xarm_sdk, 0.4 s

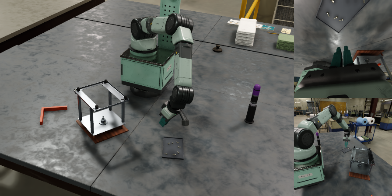R 407 257 106, -21 -39 -90, 93 -35 -6, 10. Camera 1627 648 1026, -79 -31 -53, -39 92 4
arm.set_servo_cartesian([406.7, 256.6, 105.6, -175.9, 26.2, 71.2])
arm.set_gripper_position(94)

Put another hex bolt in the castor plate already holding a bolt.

arm.set_servo_cartesian([401.1, 315.5, 48.4, -179.2, 29.5, 70.9])
